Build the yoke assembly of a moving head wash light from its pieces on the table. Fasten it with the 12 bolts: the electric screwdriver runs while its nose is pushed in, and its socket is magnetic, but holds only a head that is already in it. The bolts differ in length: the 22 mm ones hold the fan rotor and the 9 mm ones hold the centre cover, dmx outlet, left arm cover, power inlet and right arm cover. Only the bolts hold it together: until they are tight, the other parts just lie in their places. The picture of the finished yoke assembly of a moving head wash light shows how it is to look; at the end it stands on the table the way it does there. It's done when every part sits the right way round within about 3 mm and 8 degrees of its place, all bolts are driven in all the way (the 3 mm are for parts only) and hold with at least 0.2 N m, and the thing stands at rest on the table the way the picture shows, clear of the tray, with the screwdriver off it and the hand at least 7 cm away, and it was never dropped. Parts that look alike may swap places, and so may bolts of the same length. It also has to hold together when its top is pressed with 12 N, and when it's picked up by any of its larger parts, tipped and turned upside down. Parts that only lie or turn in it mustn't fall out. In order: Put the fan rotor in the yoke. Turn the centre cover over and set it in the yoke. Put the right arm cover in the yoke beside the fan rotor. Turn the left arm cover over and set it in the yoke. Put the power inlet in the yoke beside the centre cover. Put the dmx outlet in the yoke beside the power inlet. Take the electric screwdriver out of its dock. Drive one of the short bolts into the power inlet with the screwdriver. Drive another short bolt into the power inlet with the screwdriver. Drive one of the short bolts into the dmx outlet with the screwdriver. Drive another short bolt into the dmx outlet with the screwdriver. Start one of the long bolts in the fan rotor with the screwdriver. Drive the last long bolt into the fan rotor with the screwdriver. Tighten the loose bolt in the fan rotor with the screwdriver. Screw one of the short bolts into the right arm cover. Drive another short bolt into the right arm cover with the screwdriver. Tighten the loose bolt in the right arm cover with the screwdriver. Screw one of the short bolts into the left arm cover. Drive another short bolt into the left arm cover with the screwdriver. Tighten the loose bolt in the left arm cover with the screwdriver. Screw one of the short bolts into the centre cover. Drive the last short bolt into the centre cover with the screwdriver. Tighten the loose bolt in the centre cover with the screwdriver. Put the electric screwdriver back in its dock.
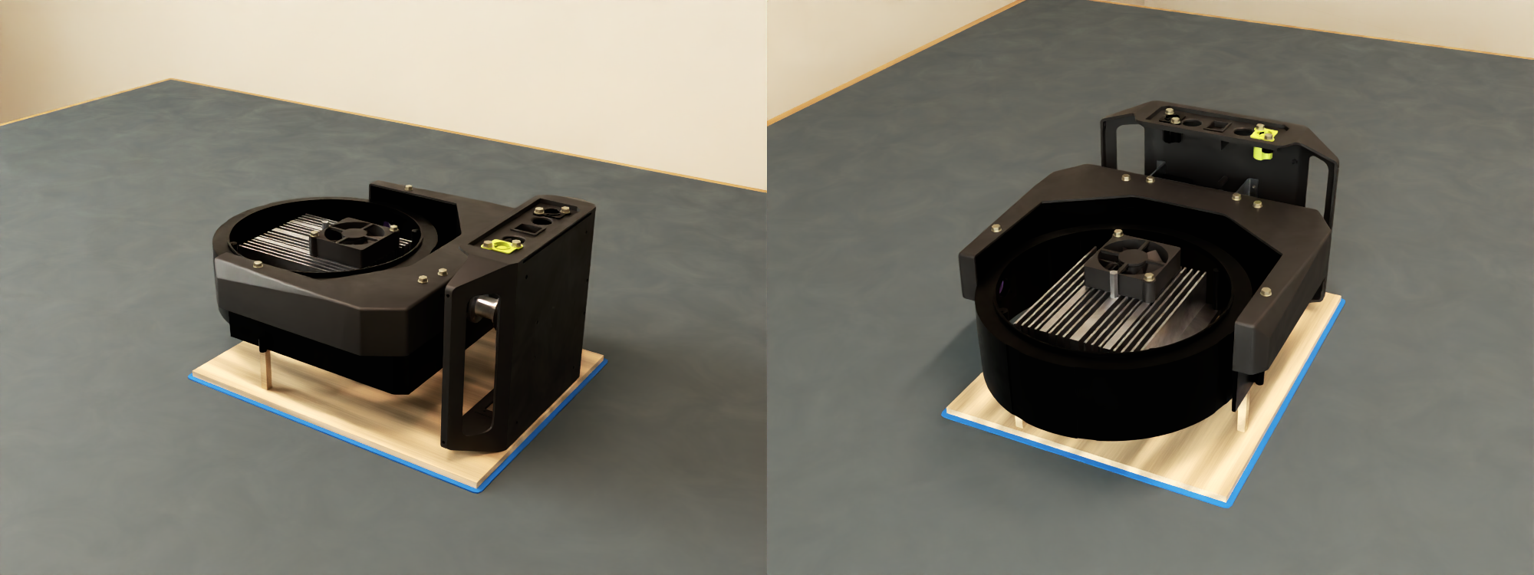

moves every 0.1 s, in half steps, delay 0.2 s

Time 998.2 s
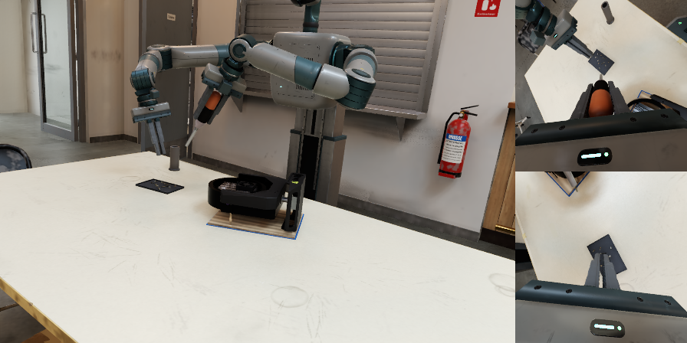C515 R422590611528595489408523467007e400505701 L465548577458586529587528542035e578510552

R497552516537568510500 L625472423506450463500
R497552516534568511500 L627474424502448466500
R496552518534568513500 L629478425500448467500
R498548514531564514500e521512448 L631482430498446471500
R498544514528560515500 L633486435495446472500e580468499
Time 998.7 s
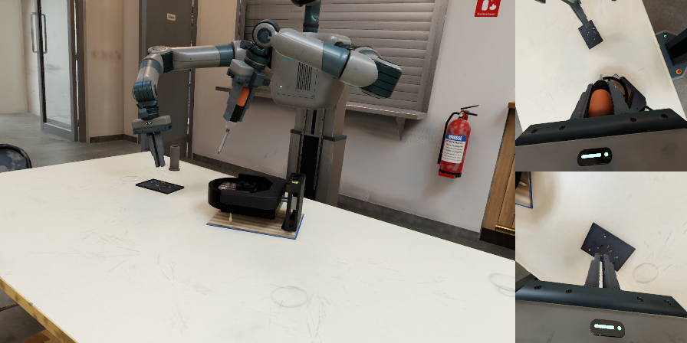C515 R421601614521598503404520522007e403507692 L491543560473594521570505571035e593501549

R500536511525552513500 L636492437493444473500
R500528509519542511500 L638494438493446473500
R499522508514530508500 L633500444492448474500
R498516505510520507500 L621504452493450477500
L601508462493458481500
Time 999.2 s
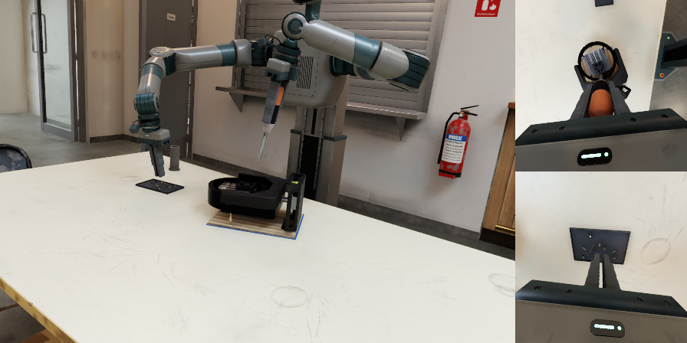C515 R421610616516598515420504560007e407509684 L519542545486599509537497593035e612496549

L582514469494464484500
L556514477494476489500
L538512484495484491500
L519504491
hold
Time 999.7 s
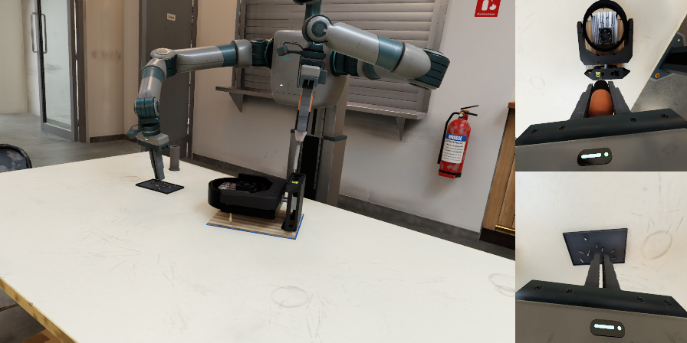C515 R420611617515597518424500565007e408509682 L536545538496600502511498599035e621495551

L502496501
hold
hold
hold
hold
hold
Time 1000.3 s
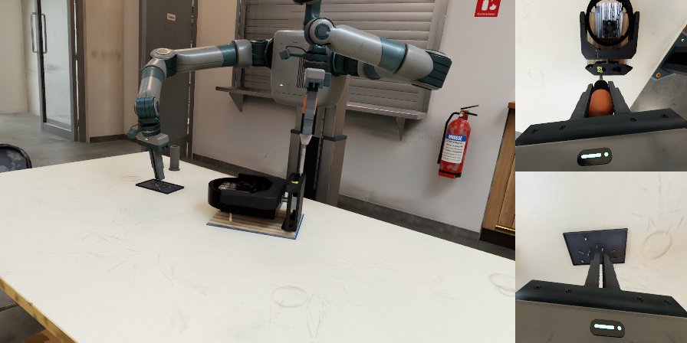C515 R420611616515597518424500565007e408509682 L539546536498600501508499600035e622495551

L500496504500498500500
hold
hold
hold
L499494502
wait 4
